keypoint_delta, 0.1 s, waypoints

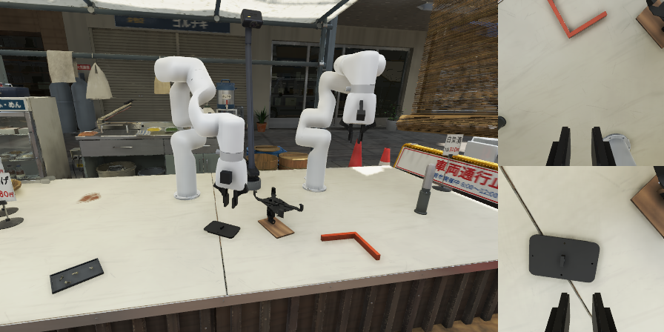R -58 360 782, -3 100 4, 95 5 -30, 21. L 389 151 892, 0 100 0, -94 0 33, 20. Camera 491, 0 29 96, 100 -2 0

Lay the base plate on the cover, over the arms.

R470525505506500495503498488 L500500500
